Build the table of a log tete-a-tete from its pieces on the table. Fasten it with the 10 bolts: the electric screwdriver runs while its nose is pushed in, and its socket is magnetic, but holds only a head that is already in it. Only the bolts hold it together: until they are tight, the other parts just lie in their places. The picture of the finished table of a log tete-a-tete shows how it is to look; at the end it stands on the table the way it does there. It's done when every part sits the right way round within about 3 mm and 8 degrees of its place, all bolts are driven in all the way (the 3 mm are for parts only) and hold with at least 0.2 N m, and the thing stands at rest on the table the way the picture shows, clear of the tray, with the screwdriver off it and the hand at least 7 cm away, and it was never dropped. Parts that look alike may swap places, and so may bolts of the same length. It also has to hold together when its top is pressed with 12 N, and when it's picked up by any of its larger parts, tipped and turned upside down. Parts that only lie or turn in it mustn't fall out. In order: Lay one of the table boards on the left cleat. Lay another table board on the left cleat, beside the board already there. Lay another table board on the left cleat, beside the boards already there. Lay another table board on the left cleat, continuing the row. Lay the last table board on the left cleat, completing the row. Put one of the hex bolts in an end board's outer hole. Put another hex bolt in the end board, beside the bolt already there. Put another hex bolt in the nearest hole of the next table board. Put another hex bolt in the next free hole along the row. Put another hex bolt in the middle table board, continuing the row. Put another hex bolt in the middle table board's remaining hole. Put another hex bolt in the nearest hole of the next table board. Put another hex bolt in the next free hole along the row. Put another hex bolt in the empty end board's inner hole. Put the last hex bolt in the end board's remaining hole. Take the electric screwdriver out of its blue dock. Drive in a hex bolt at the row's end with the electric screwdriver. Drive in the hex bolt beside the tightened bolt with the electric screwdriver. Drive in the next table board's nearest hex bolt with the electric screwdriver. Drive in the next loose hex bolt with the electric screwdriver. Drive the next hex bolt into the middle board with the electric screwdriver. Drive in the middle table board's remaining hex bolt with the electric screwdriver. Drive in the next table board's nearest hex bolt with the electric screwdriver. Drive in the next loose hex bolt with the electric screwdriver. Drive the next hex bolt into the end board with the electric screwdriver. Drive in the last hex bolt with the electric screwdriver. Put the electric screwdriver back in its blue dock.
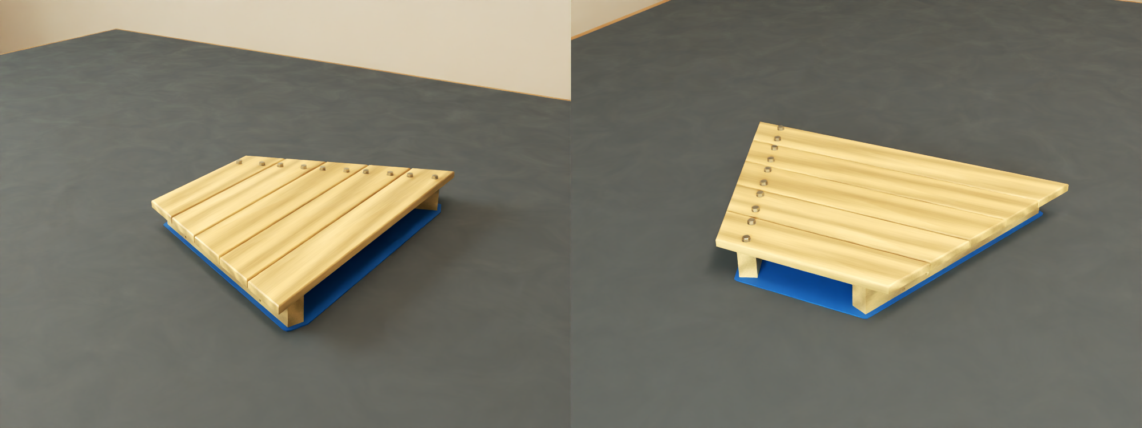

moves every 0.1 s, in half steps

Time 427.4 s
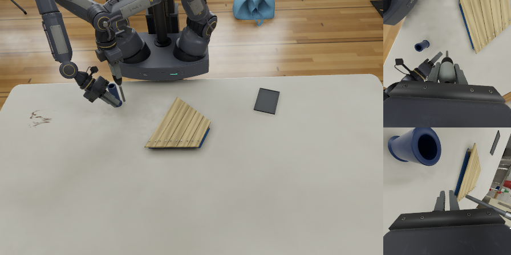C551 R414731467569571485572431504010e361625518 L423687464500600500559500419033e489619508

R598502477552554474500 L570506416
R599504479555554479500 L570508416
R596506481555552481500 L568506417
R597504483555550481500 L567506415
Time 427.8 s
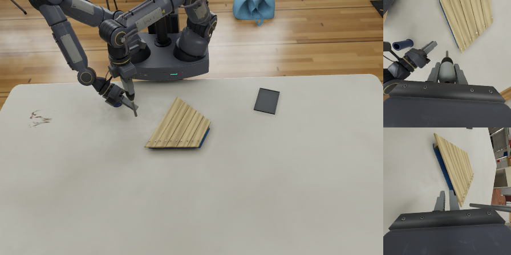C551 R437733461575564483546431443010e365629507 L439689443500600500559500419033e493624501

R596504481556548483500 L561512425
R598504477558550482500 L557522435
R597502476558550482500 L541530453
R597502476560550481500 L526536467
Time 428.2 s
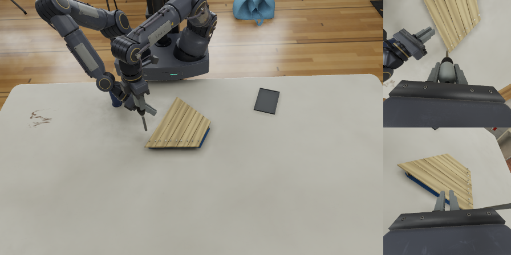C551 R458734456577561482510460409010e374634496 L449695429500600500559500419033e496630494

R592506478556546483500 L511532486
R586510479552542483500 L505522497
R570516483542532486500 L501510502
R550524488529522490500
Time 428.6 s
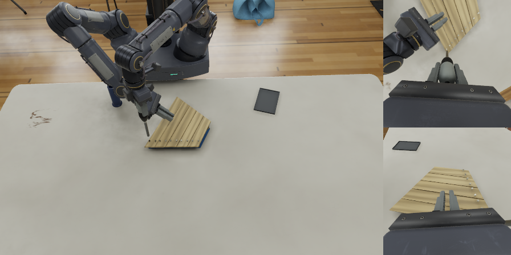C551 R473736452579558482482493402010e384641486 L450700428500600500559500419033e496632492

R526526494515514495500
R510522497
R503512501
hold
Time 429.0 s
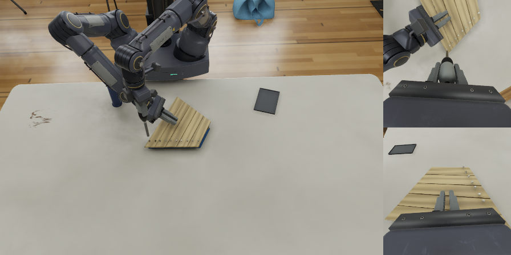C551 R477741450580557481476500403010e385647482 L450700428500600500559500419033e496632492

hold
R498498501500500500500
hold
R501498502
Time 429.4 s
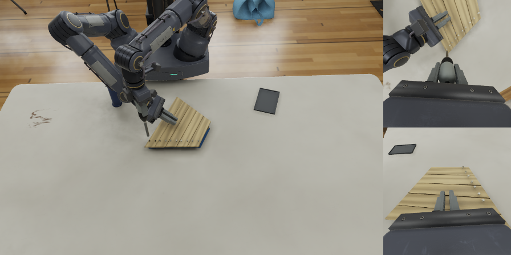C551 R477741450580557481476500403010e385647482 L450700428500600500559500419033e496632492

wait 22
R501500502
R499504503
R499508503
R499508503
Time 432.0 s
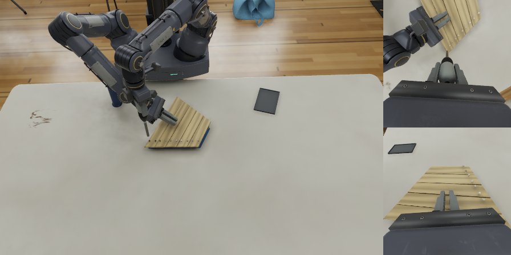C551 R477742450580557481476500403010e384648482 L450700428500600500559500419033e496632492

R502506504
R502504504
R500504504
R499504503
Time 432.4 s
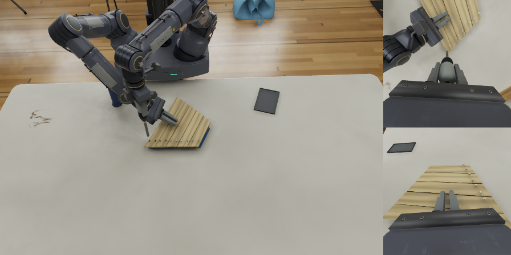C551 R476743450580557481476500403010e384649481 L450700428500600500559500419033e496632492

R501504502
R501504502
hold
R501502502
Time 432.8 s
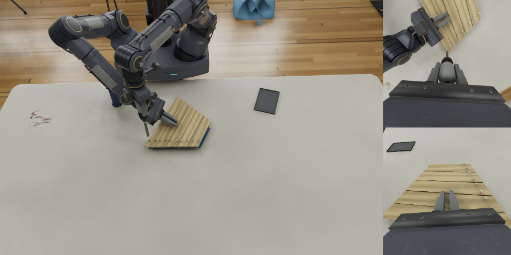C551 R476744450580557481476500403010e384650481 L450700428500600500559500419033e496632492

R501504502
R501504502
R499498503
hold
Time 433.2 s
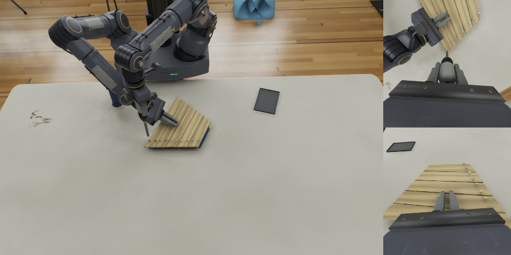C551 R477745450580557481476500403010e384650480 L450700428500600500559500419033e496632492

hold
R502500504
hold
hold
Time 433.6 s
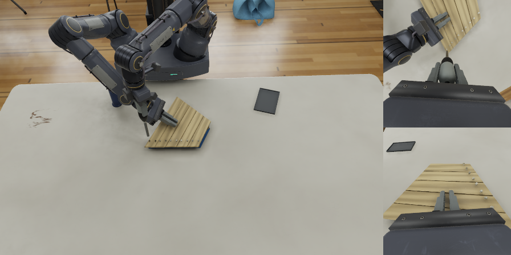C551 R477745451580557481476500403010e384650480 L450700428500600500559500419033e496632492

hold
hold
hold
hold
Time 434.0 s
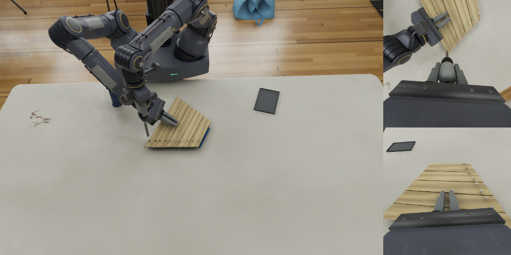C551 R476745451580557481476500403010e384650480 L450700428500600500559500419033e496632492

hold
hold
hold
hold
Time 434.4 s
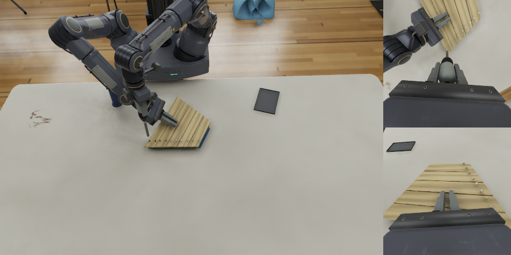C551 R476745451580557481476500403010e384650480 L450700428500600500559500419033e496632492

hold
hold
hold
hold
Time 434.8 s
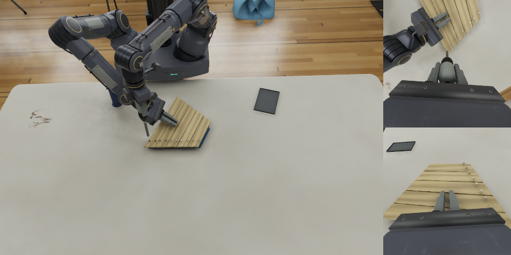C551 R476745451580557481476500403010e384650480 L450700428500600500559500419033e496632492

hold
hold
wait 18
L500504504
L500512504
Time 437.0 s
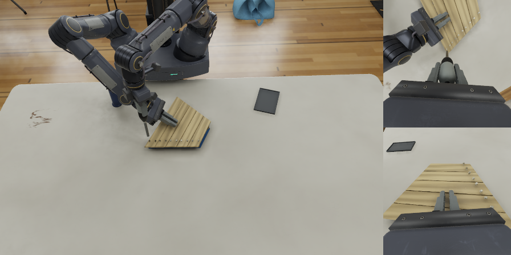C551 R476745451580557481476500403010e384650480 L450700428500600500559500419033e496632492

L499524507
L499534507
L501528506
L502518504
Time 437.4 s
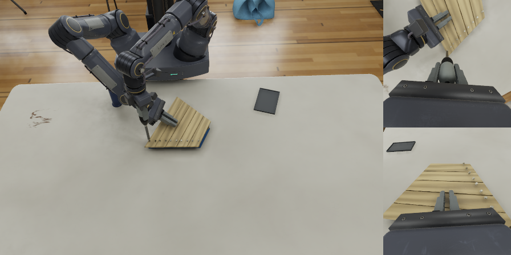C551 R476745451580557481476500403010e384650480 L450707429500600500559500419033e496633491

hold
hold
hold
hold
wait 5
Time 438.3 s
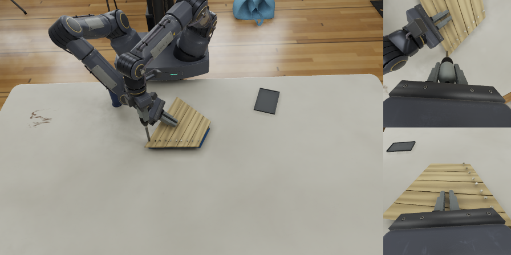C551 R476745451580557481476500403010e384650480 L450708429500600500559500419033e496633491

hold
hold
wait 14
L501500502
L501508502
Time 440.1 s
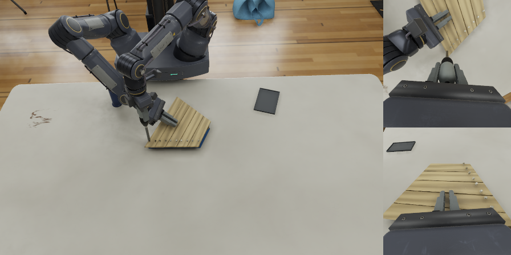C551 R476745451580557481476500403010e384650480 L450708429500600500559500419033e496633491

L501516502
L502516504
R501500502 L502516504
L501512502
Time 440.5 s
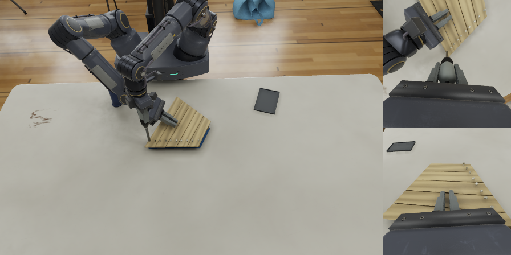C551 R477745451580557481476500403010e384650480 L450710429500600500559500419033e496634490

hold
hold
L502510504
hold
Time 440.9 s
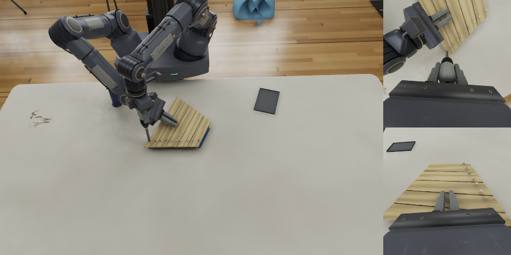C551 R476745451580557481476500403010e384650480 L450711429500600500559500419033e496634490

L501510502
L501510502
L501512502
hold
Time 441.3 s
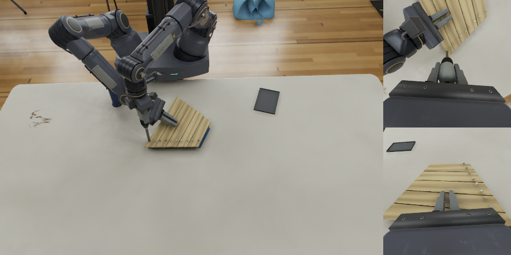C551 R476745451580557481476500403010e384650480 L450711429500600500559500419033e496634490

hold
hold
L502512504
hold
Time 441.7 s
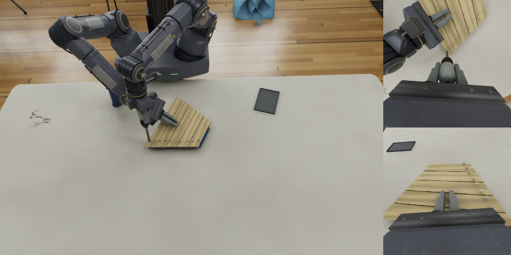C551 R476745451580557481476500403010e384650480 L450711429500600500559500419033e496634490

hold
L501512502
hold
hold
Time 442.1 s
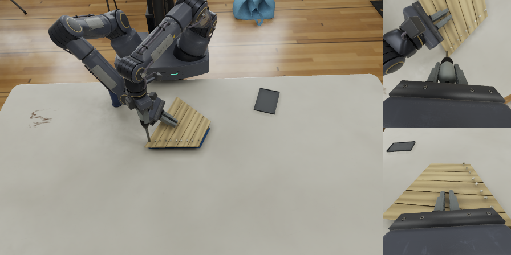C551 R476745451580557481476500403010e384650480 L450711429500600500559500419033e496634490

L502512504
hold
L501514502
L501512502
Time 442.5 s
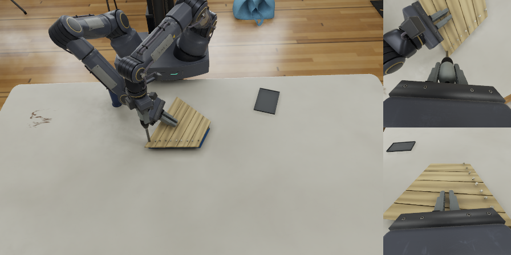C551 R476745451580557481476500403010e384650480 L450711429500600500559500419033e496634490

hold
hold
L502512504
hold
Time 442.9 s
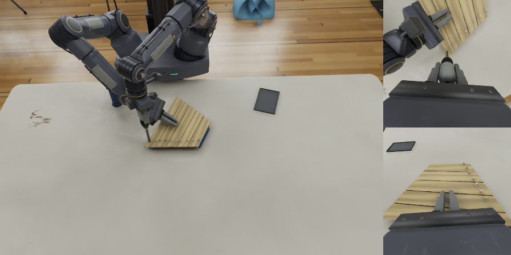C551 R476745451580557481476500403010e384650480 L450711429500600500559500419033e496634490

hold
L501512502
L501514502
hold
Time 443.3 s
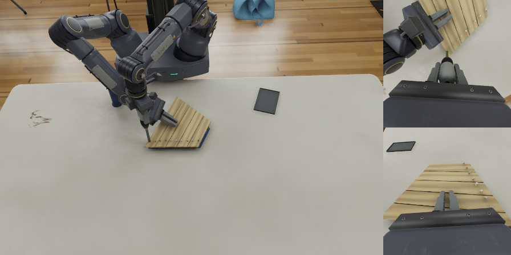C551 R476745451580557481476500403010e384650480 L450711429500600500559500419033e496634490

hold
L502512504
hold
hold
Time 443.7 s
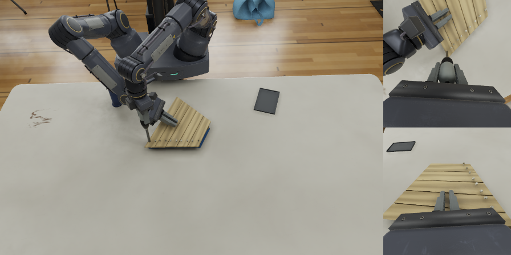C551 R476745451580557481476500403010e384650480 L450712429500600500559500419033e496634490

L501512502
hold
hold
L502514504
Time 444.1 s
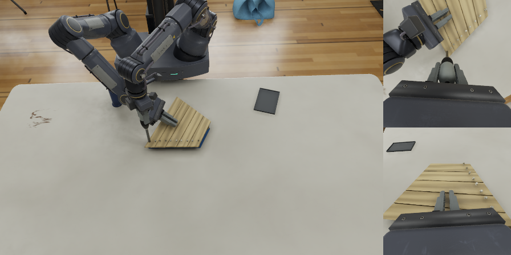C551 R476745451580557481476500403010e384650480 L450712429500600500559500419033e496634490

hold
hold
L501512502
hold
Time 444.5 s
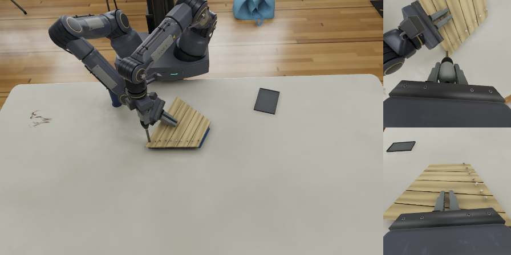C551 R476745451580557481476500403010e384650480 L450712429500600500559500419033e496634490

hold
hold
L502514504
hold
hold
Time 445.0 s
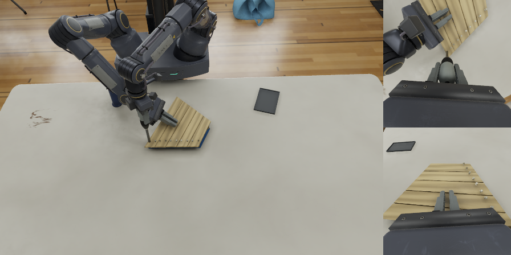C551 R476745451580557481476500403010e384650480 L450712429500600500559500419033e496634490

hold
hold
Le477496507
hold
hold
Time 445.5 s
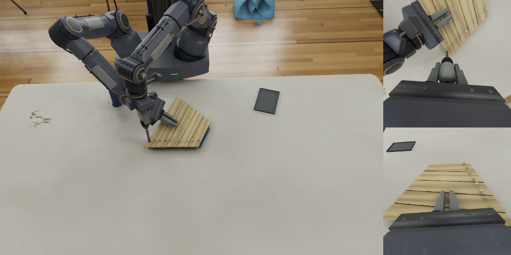C551 R476745451580557481476500403010e384650480 L450712429500600500559500419033e493633492

L501510502
L501506502
L501496502
L502488504
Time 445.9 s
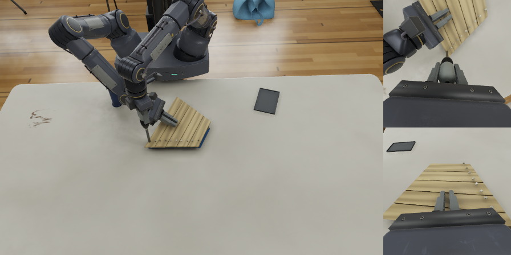C551 R476745450580557481476500403010e384650480 L450711429500600500559500419033e493633492

L504484503
L505478502
L515478504
L527488504
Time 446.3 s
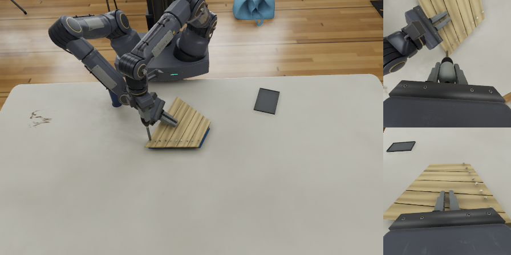C551 R476745451580557481476500403010e384650481 L452708429500600500559500419033e494632493

L530494503
L523496502
hold
hold
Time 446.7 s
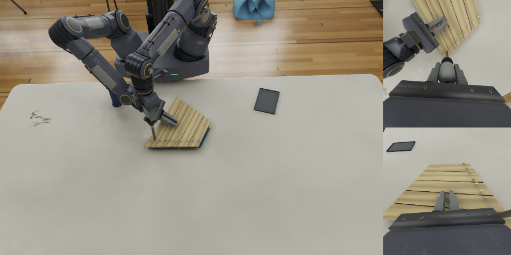C551 R477745450580557481476500403010e384650481 L456708429500600500559500419033e497630493

L501498502
hold
hold
hold
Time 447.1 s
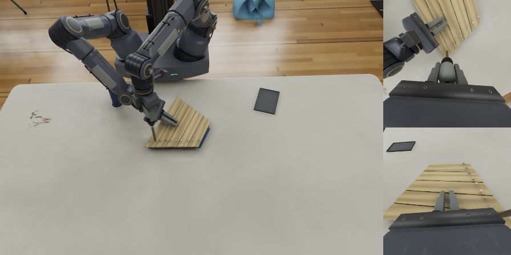C551 R476745450580557481476500403010e384650481 L456708429500600500559500419033e497630493

hold
hold
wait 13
L501504502
L501512502
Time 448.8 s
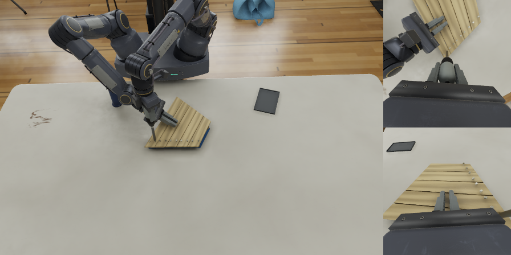C551 R476745450580557481476500403010e384650480 L456709429500600500559500419033e497630493

L501516502
L501514502
L501514502
hold
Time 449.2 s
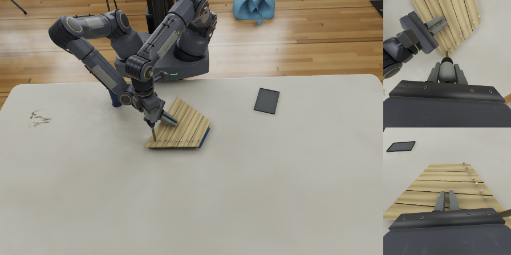C551 R476745451580557481476500403010e384650480 L456710429500600500559500419033e497631493

hold
L501508502
L502510504
hold
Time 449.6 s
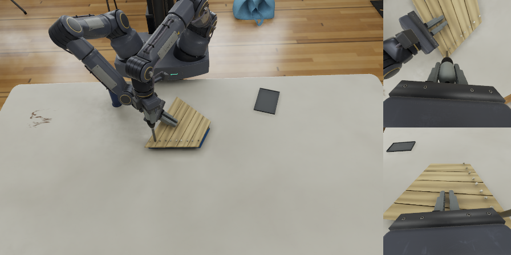C551 R476745451580557481476500403010e384650480 L456711429500600500559500419033e497631493

L501510502
hold
L499512503
hold
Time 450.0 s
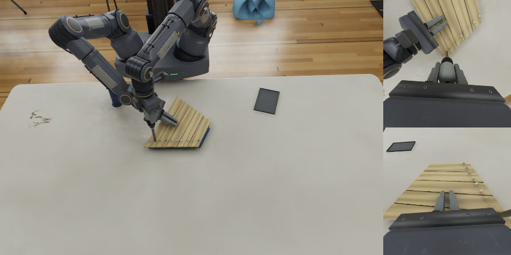C551 R476745451580557481476500403010e384650480 L456711429500600500559500419033e497631492

hold
hold
hold
hold
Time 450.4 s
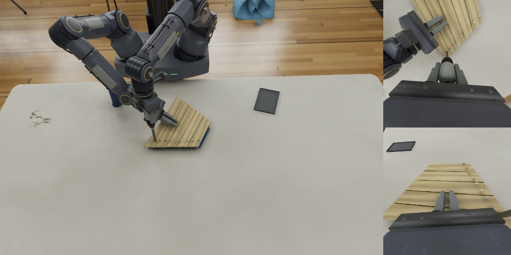C551 R477745451580557481476500403010e384650480 L456711429500600500559500419033e497631492

L501512502
hold
hold
hold
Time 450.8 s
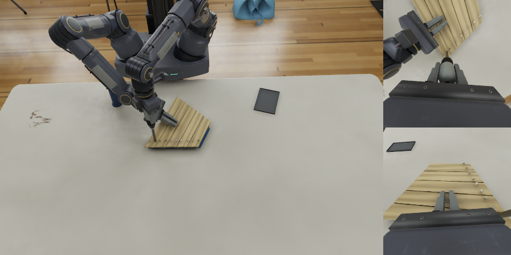C551 R476745451580557481476500403010e384650480 L456711429500600500559500419033e497632492

hold
hold
L502512504
hold
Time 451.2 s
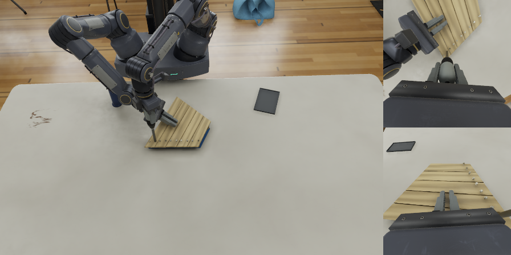C551 R476745451580557481476500403010e384650480 L456711429500600500559500419033e497631492

hold
hold
hold
L501512502
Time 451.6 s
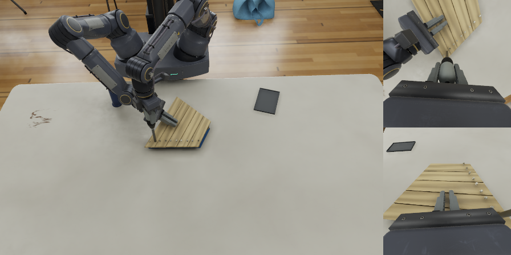C551 R476745451580557481476500403010e384650480 L456711429500600500559500419033e497631492

hold
hold
hold
hold
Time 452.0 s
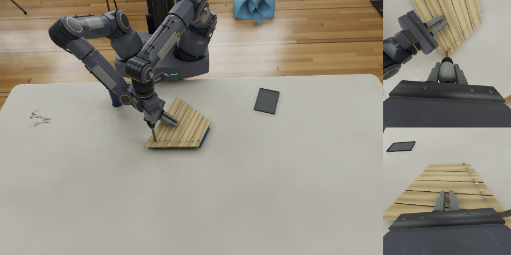C551 R476745451580557481476500403010e384650480 L456711429500600500559500419033e497632492

L499512503
hold
hold
L502512504
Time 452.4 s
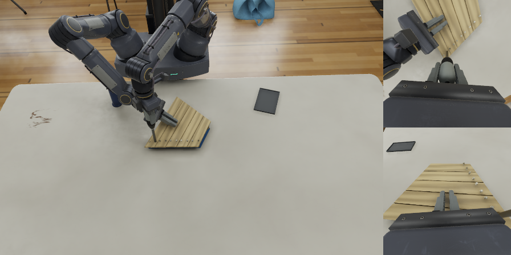C551 R476745451580557481476500403010e384650480 L456712429500600500559500419033e497632492

hold
hold
L501512502
hold
